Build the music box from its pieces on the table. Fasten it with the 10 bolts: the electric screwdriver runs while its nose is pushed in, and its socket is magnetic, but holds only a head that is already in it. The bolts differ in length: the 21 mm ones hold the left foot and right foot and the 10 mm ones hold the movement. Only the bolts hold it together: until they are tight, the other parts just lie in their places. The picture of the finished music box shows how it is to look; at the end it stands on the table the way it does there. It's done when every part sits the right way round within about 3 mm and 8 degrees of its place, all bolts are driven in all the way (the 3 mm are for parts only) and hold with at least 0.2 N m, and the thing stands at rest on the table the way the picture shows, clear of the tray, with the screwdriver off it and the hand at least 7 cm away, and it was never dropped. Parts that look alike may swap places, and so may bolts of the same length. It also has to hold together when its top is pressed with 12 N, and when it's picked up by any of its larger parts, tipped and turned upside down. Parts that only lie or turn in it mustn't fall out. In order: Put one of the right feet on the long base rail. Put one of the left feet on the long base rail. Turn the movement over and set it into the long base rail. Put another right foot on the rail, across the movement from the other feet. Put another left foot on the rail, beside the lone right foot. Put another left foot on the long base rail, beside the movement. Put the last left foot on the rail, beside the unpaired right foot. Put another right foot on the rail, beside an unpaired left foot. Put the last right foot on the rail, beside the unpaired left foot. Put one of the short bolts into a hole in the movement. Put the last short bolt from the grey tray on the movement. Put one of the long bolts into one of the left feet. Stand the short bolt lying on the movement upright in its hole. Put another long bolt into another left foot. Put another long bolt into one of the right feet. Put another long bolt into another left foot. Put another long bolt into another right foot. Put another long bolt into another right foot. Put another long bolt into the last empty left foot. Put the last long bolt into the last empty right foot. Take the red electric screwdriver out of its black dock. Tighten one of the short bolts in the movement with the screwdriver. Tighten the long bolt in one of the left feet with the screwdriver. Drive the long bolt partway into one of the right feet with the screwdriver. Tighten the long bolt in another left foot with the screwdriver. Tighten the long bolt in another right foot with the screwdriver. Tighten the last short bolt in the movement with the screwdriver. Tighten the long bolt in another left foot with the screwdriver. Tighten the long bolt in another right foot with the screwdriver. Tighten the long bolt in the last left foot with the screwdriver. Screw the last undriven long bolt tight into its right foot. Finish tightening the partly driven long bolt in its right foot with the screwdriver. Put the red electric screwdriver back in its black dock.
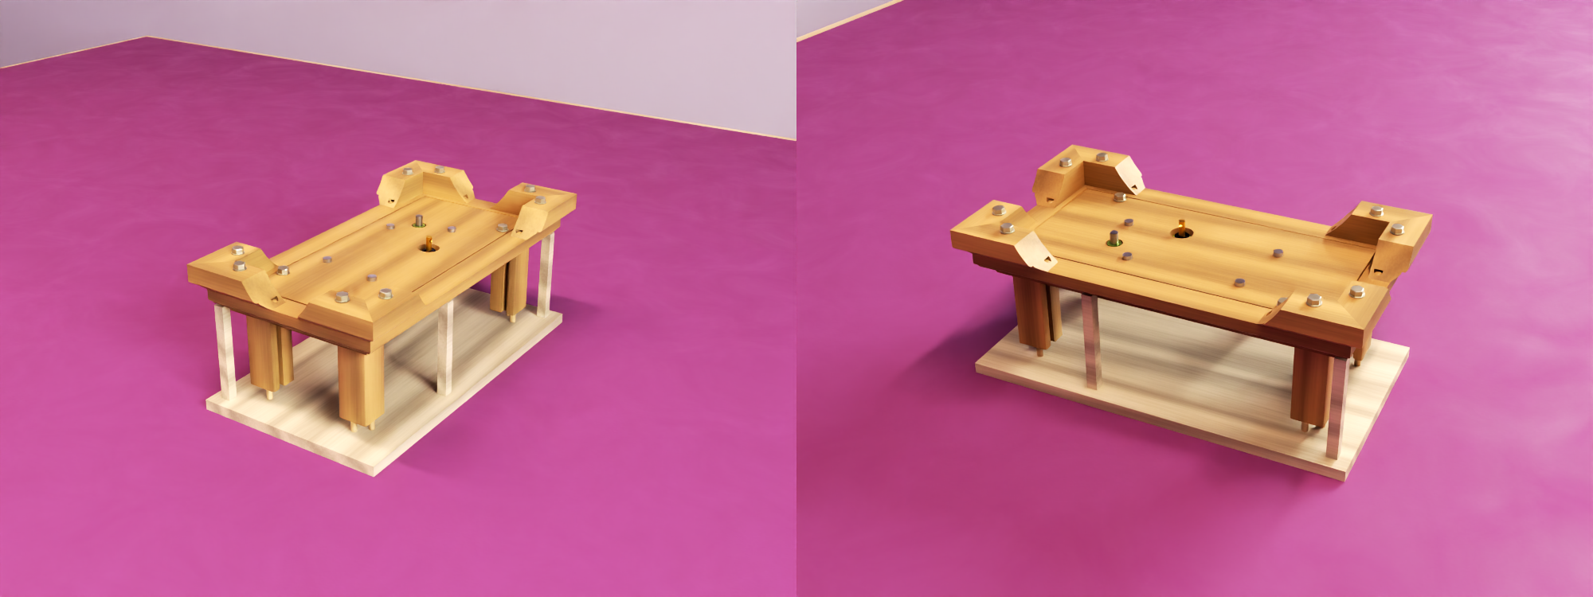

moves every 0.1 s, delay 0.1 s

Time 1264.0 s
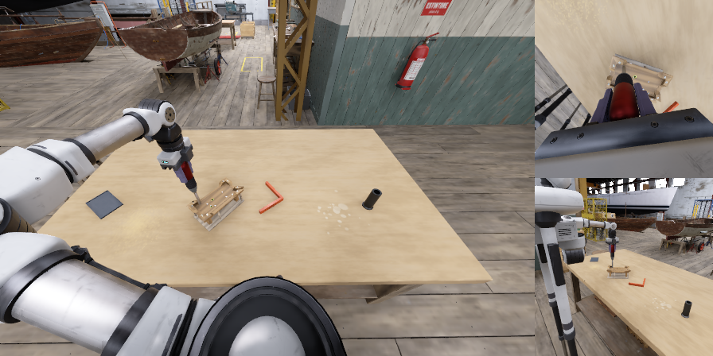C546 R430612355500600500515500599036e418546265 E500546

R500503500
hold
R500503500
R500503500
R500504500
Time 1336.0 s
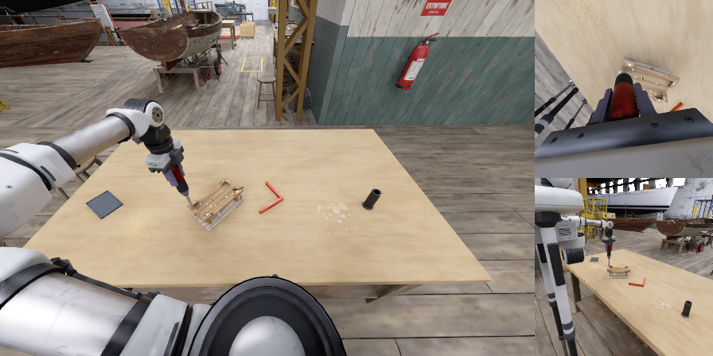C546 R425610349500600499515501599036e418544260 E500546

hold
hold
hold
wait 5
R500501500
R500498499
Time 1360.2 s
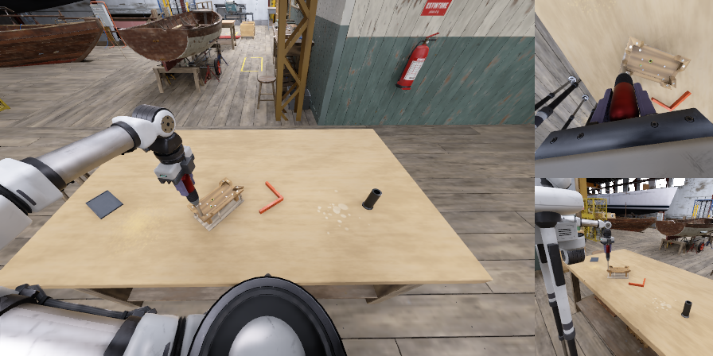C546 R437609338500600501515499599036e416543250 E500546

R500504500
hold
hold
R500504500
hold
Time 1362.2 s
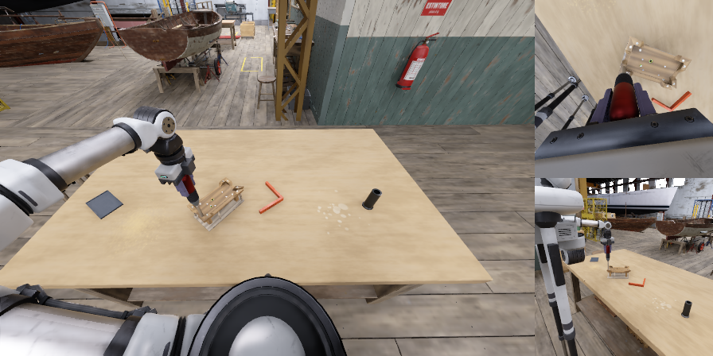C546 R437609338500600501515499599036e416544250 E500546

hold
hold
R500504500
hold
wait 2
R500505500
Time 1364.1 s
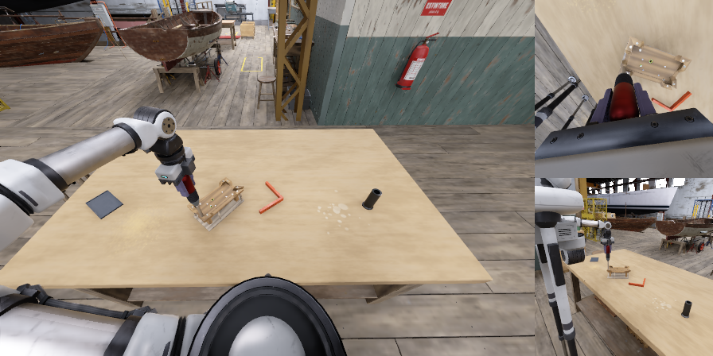C546 R437610338500600501515499599036e416544250 E500546

hold
R500503500
R500499500
R500498502499500500500
R502500506496500502500
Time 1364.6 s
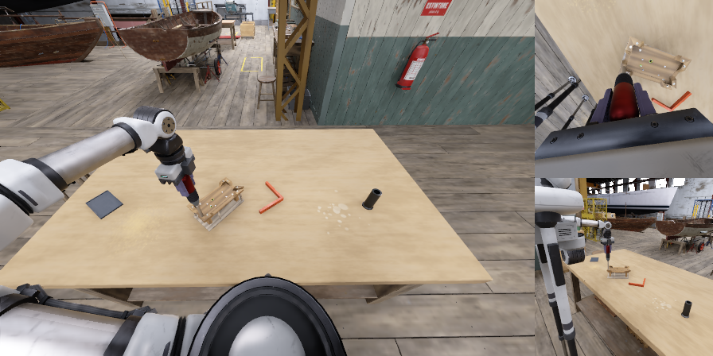C546 R437609338500600501515499599036e416543250 E500546

R504501510493500503500
R506502512492500504500
R506502512492500504500
R505502511492500504500
R505503511492500503500
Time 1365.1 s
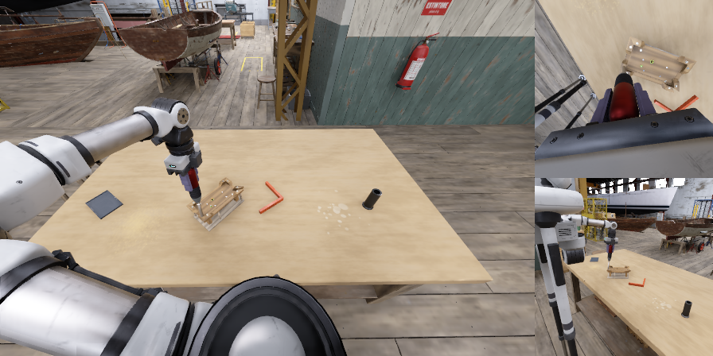C547 R439609343494599488514513598036e420541263 E500546

R505504512492500504500
R506504512491500504500
R505504512491500504500
R505505511492500504500
R505506510492500503500
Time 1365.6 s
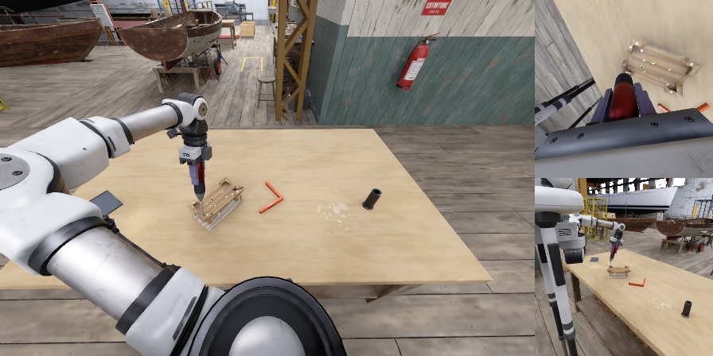C547 R442610349487595472513529595036e425541279 E500546

R504504509493500503500
R503499507495500502500
R502497504497500501500
R501496501
hold
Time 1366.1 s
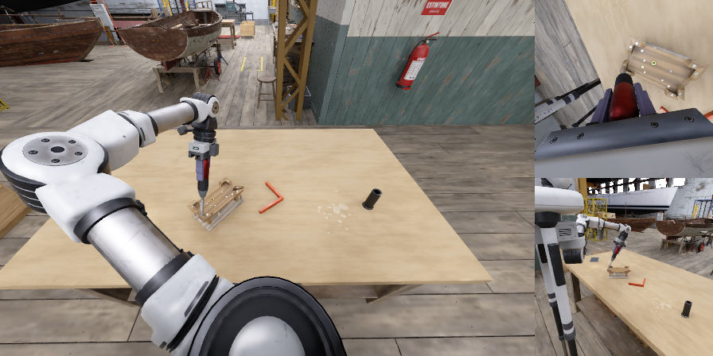C547 R444611353483591461511541591036e431543290 E500546

hold
hold
hold
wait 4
R500494498502500499500
R501485495506500497500
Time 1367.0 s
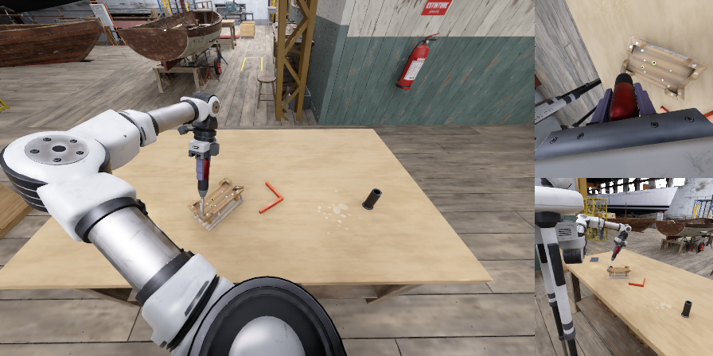C547 R444611353483591462511540591036e431543290 E500546

R501479489511500495500e486490468
R501480483514500494500e478499457
R500484479515500493500e475507450
R499487477515500492500e476511447
R498492478514500493500e478519451
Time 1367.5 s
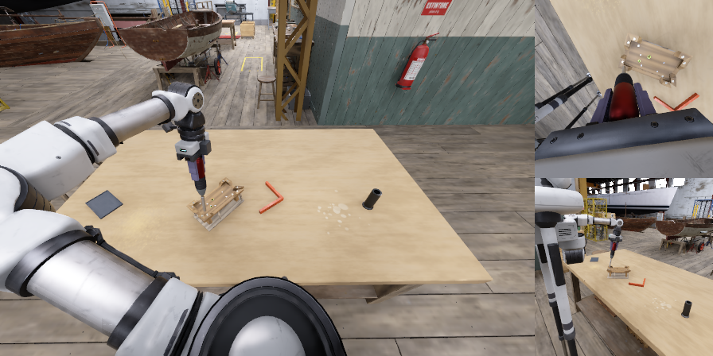C547 R444602346492599485514516598036e422541272 E500546

R498499480512500494500e482524458
R498503487508500496500
R499501494
hold
hold
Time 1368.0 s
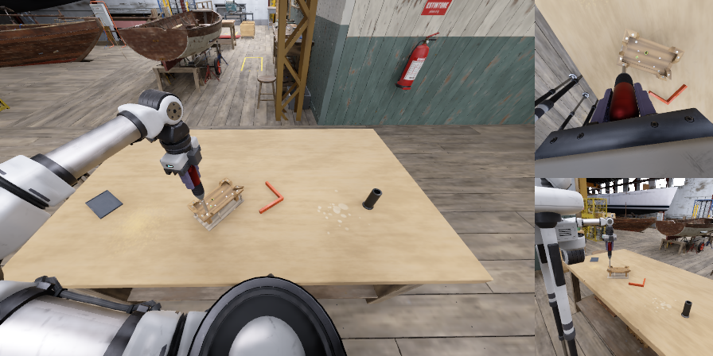C547 R444601338500600500515500599036e415549253 E500546

hold
R500499500
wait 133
R498502500
R496506500
R496507501
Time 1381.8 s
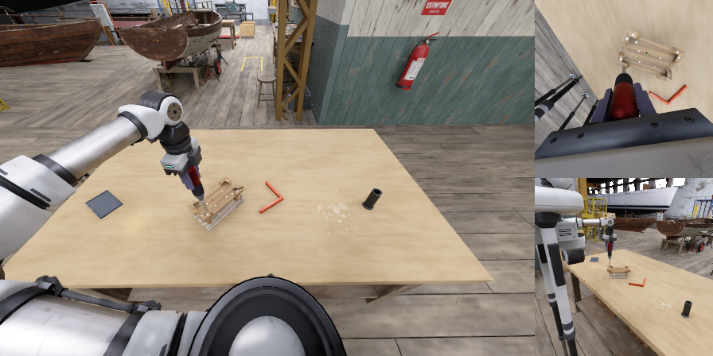C547 R443603338500600500515500599036e414550253 E500546

R498505500
R500504500
R500503500
R500502500
R500501499
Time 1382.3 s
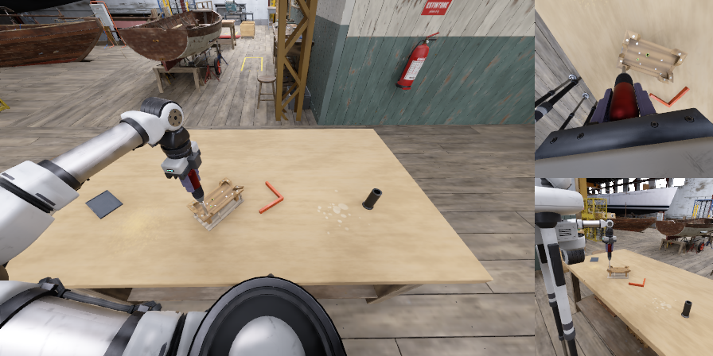C547 R442606339500600500515500599036e414551253 E500546

R501501499
hold
R500500500
hold
R500500500
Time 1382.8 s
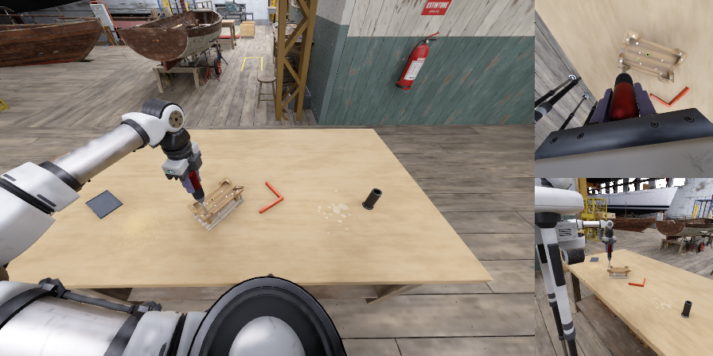C547 R442606338500600500515500599036e414551253 E500546

hold
hold
hold
Re505484497
hold
hold
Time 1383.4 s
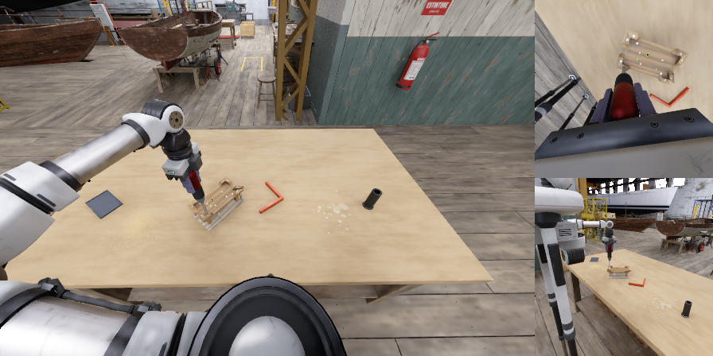C547 R442606339500600500515500599036e415549253 E500546

hold
R500498500500500499500
R500498500
hold
hold
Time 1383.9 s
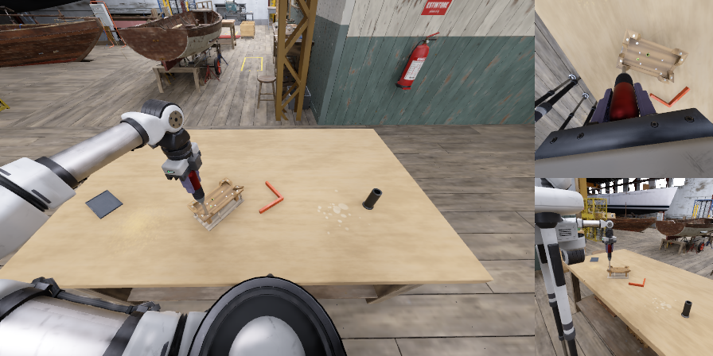C547 R442606338500600500515500599036e415548252 E500546

hold
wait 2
R500499500
R500500500
hold
R500501500
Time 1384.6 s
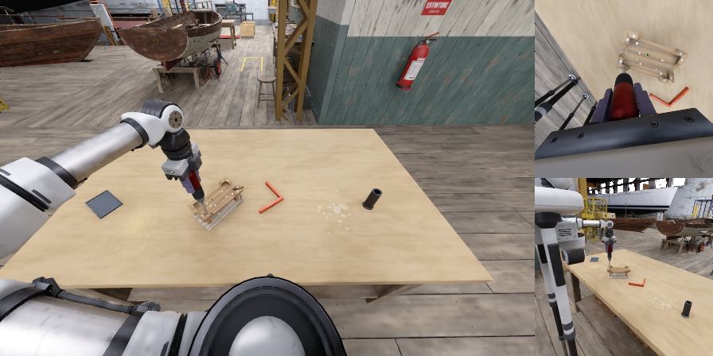C547 R442607339500600500515500599036e415548253 E500546

hold
hold
R500500500
hold
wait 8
Re505484498
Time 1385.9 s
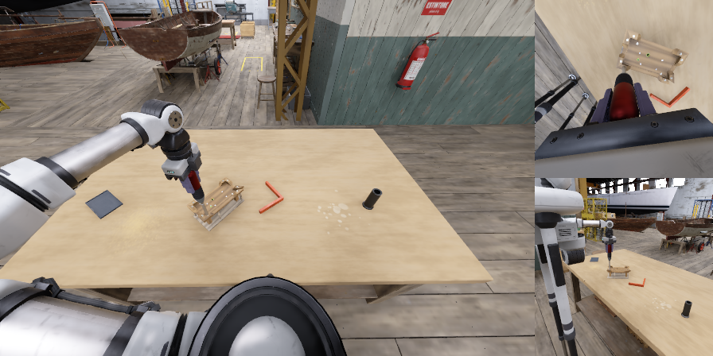C547 R442607339500600500515500599036e415548253 E500546

hold
hold
hold
hold
hold
hold
